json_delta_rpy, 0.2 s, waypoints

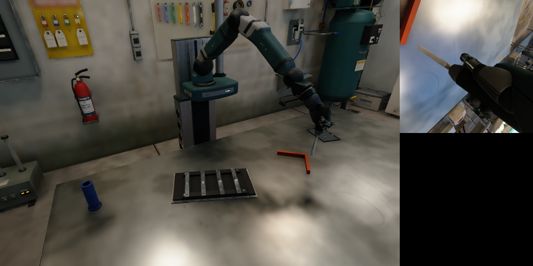R 768 143 222, 76 -43 -49, 24 88 -41, 0, tips 66 96 79, 21 42 81, 6 36 72. Base. Camera 1212 -543 600, -81 35 -47, 42 91 -5

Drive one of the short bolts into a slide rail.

{"arm": {"position": {"x": -21.6, "y": 59.1, "z": -1.3}, "rotation": {"roll": 0.3, "pitch": 0.6, "yaw": 4.5}, "thumb": {"thumb_x": -1.5, "thumb_y": -0.7, "thumb_z": 1.3}, "index": {"index_x": 0.0, "index_y": -1.0, "index_z": -6.2}, "middle": {"middle_x": -0.1, "middle_y": 2.2, "middle_z": -8.0}}}
